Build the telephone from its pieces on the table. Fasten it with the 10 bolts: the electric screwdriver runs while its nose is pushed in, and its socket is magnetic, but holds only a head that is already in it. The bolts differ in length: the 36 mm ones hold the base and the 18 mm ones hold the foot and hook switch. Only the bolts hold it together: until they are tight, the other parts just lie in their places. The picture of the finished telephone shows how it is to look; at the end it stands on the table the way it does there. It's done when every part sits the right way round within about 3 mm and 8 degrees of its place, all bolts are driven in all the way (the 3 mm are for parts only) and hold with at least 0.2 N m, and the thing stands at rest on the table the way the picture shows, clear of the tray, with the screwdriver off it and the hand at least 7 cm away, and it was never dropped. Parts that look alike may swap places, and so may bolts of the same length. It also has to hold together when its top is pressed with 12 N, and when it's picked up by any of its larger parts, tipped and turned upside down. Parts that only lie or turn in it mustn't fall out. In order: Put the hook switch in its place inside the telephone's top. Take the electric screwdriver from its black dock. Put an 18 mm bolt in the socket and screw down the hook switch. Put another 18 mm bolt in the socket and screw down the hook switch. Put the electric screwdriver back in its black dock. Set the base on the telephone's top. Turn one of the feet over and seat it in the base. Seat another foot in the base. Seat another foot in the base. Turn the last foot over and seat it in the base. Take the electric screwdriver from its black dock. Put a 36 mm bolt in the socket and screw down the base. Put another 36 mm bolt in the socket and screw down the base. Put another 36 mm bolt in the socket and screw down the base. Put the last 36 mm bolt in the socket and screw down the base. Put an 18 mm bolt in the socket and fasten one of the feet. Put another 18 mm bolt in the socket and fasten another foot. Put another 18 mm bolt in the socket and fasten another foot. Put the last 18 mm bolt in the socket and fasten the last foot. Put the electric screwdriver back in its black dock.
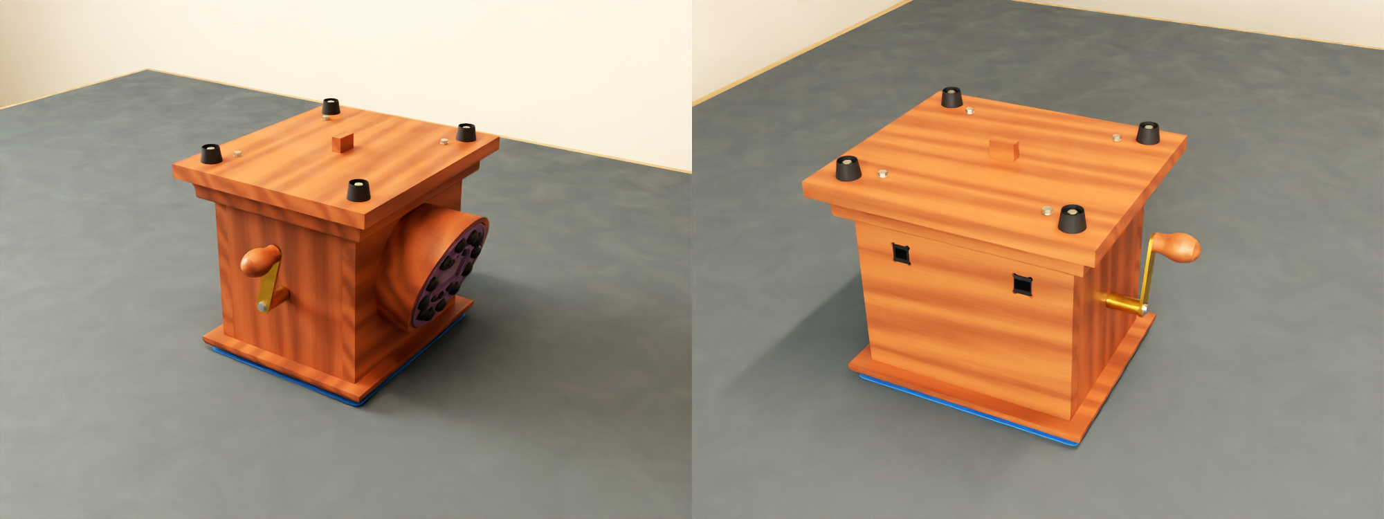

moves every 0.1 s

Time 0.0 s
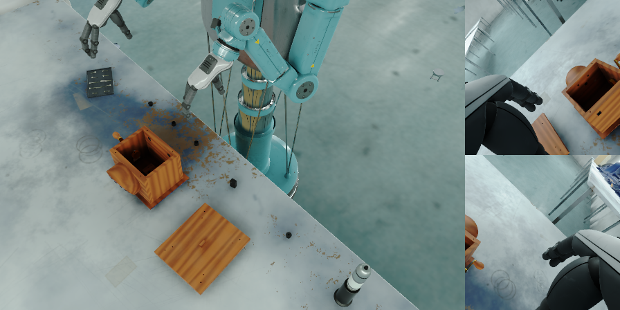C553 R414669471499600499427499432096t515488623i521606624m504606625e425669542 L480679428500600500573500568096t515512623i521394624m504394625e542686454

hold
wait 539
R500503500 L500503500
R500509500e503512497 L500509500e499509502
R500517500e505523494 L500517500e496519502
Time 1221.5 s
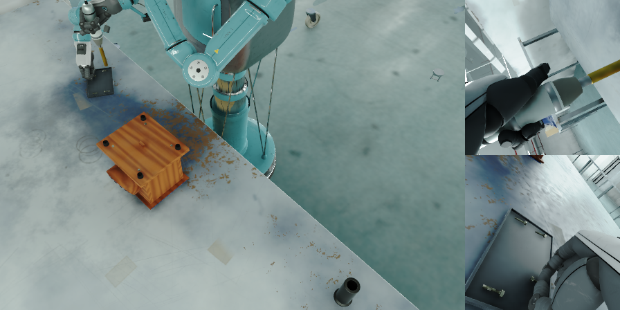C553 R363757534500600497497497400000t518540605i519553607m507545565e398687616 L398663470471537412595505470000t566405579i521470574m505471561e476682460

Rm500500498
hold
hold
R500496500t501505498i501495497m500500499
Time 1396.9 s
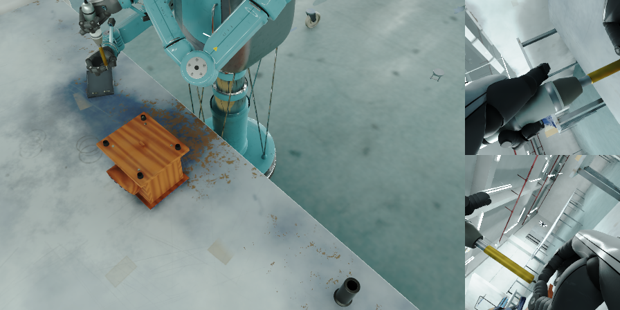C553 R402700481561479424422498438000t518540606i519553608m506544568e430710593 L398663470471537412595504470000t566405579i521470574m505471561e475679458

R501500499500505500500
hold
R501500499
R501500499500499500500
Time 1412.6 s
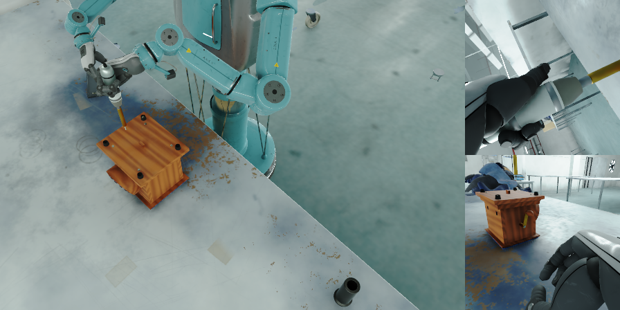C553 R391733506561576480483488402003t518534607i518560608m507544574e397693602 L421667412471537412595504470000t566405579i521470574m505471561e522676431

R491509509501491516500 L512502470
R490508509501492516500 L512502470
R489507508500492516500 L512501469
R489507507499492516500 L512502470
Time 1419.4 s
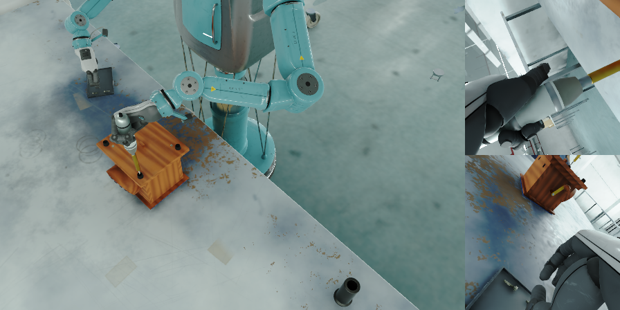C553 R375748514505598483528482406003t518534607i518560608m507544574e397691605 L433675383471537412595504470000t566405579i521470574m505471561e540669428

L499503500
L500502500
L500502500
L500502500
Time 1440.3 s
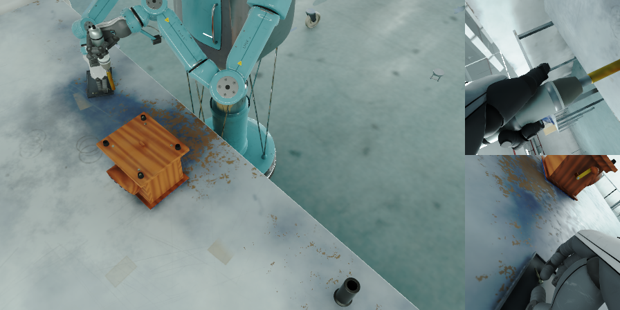C553 R378758520500600496529496404004t517533607i518560608m507544574e398692605 L407664448471537412595504470000t566405579i521470574m505471561e494683445

R499491499499503500500 L482491548
R499487498498506499500t500501499 L482492546
R499483498497510499500 L485495540
R499483498497512499500 L488500532
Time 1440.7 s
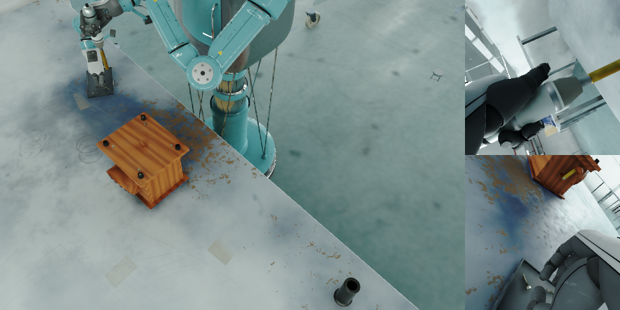C553 R378752519501600493518493402004t517533607i518560608m507544574e398691609 L400662466471537412595504471000t566405579i521470574m505471561e479681456

R499486498497510500500 L493503520
R500490499498507500500 L497504510
L499503503
hold
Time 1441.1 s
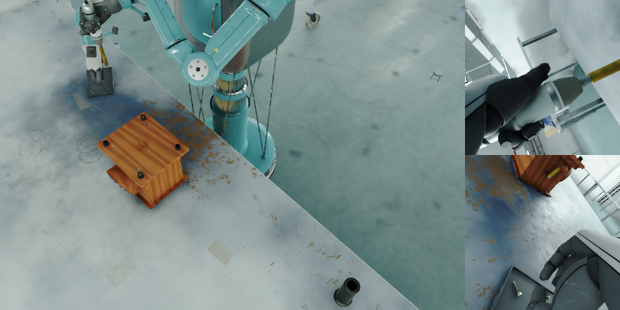C553 R378748519501600491510491401004t517533606i518560608m507544574e399690612 L398663470471537412595504471000t566405579i521470574m505471561e476681460

L500500500
R500500500
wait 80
R501502500500501500500
R502505500500502500500
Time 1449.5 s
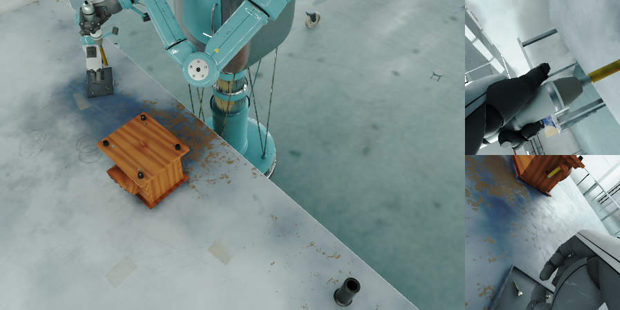C553 R378749519500600491509491401004t517533606i518560608m507544574e399690612 L398663470471537412595504470000t566405579i521470574m505471561e476681460

R505509500500504500500
R507514500499506500500
R507516500499506500500
R505515501500504500500
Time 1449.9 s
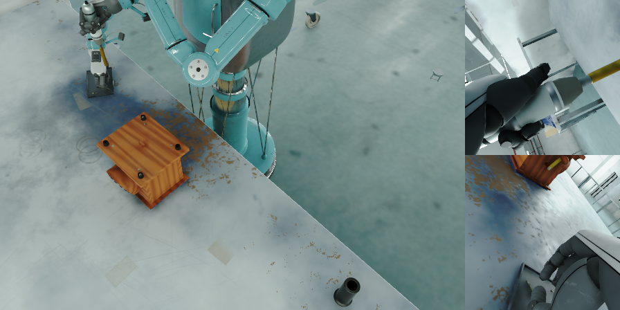C553 R380755519500600490502490400004t517533606i518560608m507544574e402693612 L398663470471537412595504470000t566405579i521470574m505471561e476681460

R503513501
R502510500500501500500i500499500
R501507500t500501500
R500504500
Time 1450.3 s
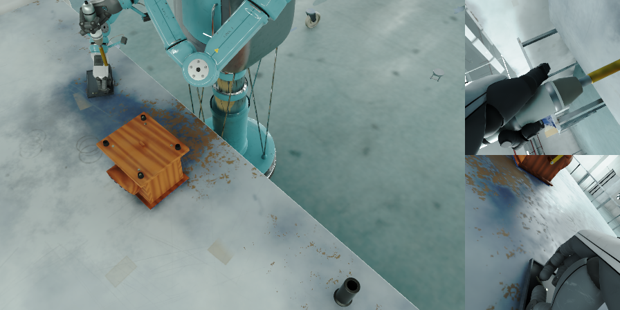C553 R381758519500600490501490400003t517534606i518560608m507544574e404694611 L398663470471537412595504470000t566405579i521470574m505471561e476681460

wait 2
Rt500502501i500498500
Rt501500500i500498499
R500503500t501503499i501496498m500500498
Rt501505498i501494497m500500497
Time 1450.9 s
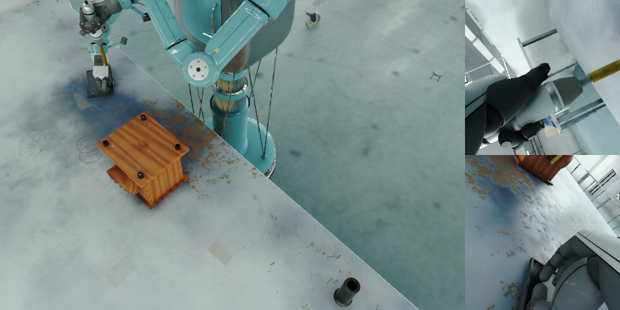C553 R381758519500600490501490400000t518537605i519557607m507544573e404694611 L398663470471537412595504470000t566405579i521470574m505471561e476681460

Rt500505498i501494497m500500497
Rt500504499i501495498m500500497
Rt500502500i500498500m500500497
Rt500502500i500497500m500500497
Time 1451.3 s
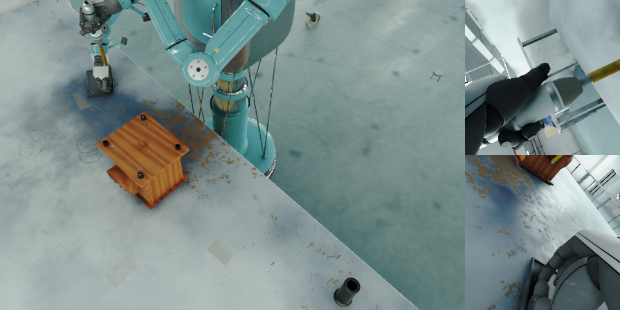C553 R381759519500600490501490400000t518540604i519553606m507544569e404694611 L398663470471537412595504470000t566405579i521470574m505471561e476681460

Rt500504499i500496499m500500497
Ri501495498m500500497
R500501501t501505498m500500497
Rt501504499i501496498m500500497
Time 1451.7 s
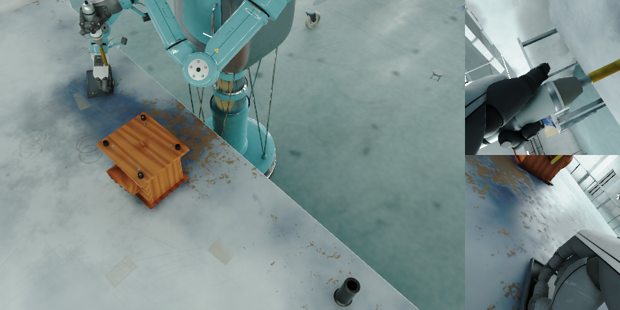C553 R381759519500600490501490400000t518540604i519553606m507544565e404694611 L398663470471537412595504470000t566405579i521470574m505471561e476681460

Rt500502500i500498500m500501499
Rm500501501
Ri500498499m500500502
Rm500500503
hold
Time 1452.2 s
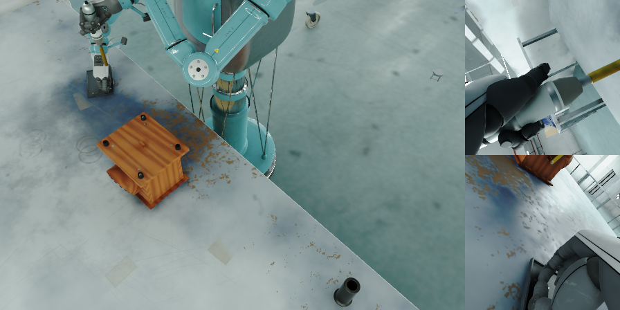C553 R381758519500600490501490400000t518540605i519553607m507544567e404694611 L398663470471537412595504470000t566405579i521470574m505471561e476681460

hold
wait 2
R500501500
hold
hold
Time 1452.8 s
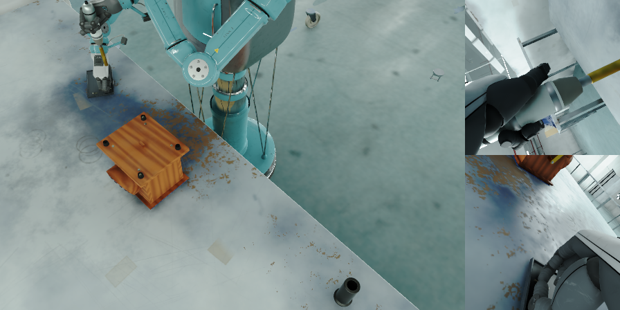C553 R381758519500600490501490400000t518540605i519553607m507544567e404694611 L398663470471537412595504470000t566405579i521470574m505471561e476681460

R500500500
R500499500
R500498500
R500496500t501503499i501497499
R500495501t501504498i501496498m500500499
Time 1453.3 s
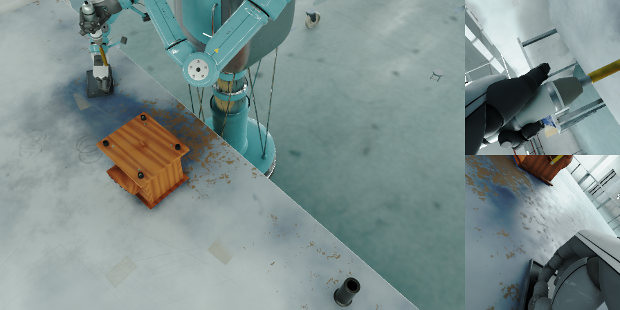C553 R381758519500600490501490400000t518540605i519553607m507544567e404694611 L398663470471537412595504470000t566405579i521470574m505471561e476681460

R500496501i501495498m500500498
R500498500t501505497i501495497
Rt501506497i501494497m500500498
Rm500500498
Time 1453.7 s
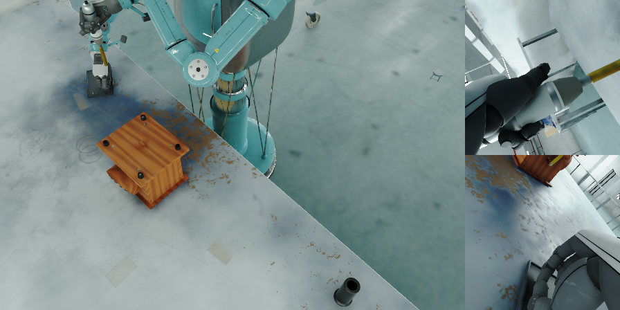C553 R381757519500600490501490400000t518540605i520553607m507544565e404694612 L398663470471537412595504470000t566405579i521470574m505471561e476681460

hold
Rm500501498
hold
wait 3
R500499500i500495497
